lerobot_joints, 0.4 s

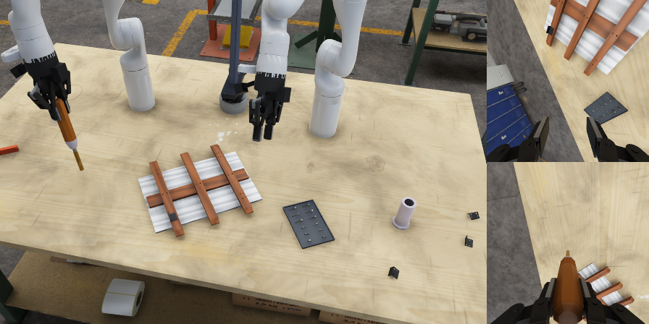R joints 28 13 43 96 -19 69 -75, 486 -335 309, 14 13 -98, -99 10 -13, 30. L joints 28 -2 -10 127 37 34 46, 417 179 268, 55 0 -84, -78 37 -51, 51. Camera 1254 307 1014, -69 -15 -71, -21 98 0
{"right_j1.pos": 27.7, "right_j2.pos": 12.9, "right_j3.pos": 43.2, "right_j4.pos": 95.9, "right_j5.pos": -19.2, "right_j6.pos": 69.3, "right_j7.pos": -75.1, "right_grip.pos": 36, "left_j1.pos": 28.3, "left_j2.pos": -1.9, "left_j3.pos": -9.8, "left_j4.pos": 126.9, "left_j5.pos": 37.2, "left_j6.pos": 33.6, "left_j7.pos": 45.8, "left_grip.pos": 59}

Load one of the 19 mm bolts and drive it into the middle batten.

{"right_j1.pos": 28.8, "right_j2.pos": 12.9, "right_j3.pos": 44.0, "right_j4.pos": 97.4, "right_j5.pos": -17.3, "right_j6.pos": 67.0, "right_j7.pos": -78.2, "right_grip.pos": 0, "left_j1.pos": 24.9, "left_j2.pos": -0.8, "left_j3.pos": -7.0, "left_j4.pos": 127.6, "left_j5.pos": 29.9, "left_j6.pos": 31.0, "left_j7.pos": 31.5, "left_grip.pos": 12}
